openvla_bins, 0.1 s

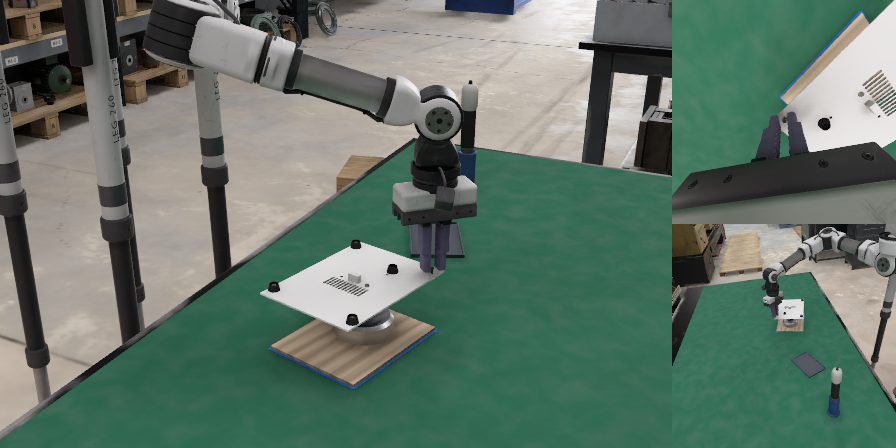R 141 55 1247, 2 92 40, -96 12 -24, 12. Base. Camera 670, -1 -92 -40

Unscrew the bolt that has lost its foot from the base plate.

128 128 128 129 166 145 27 128 128 128
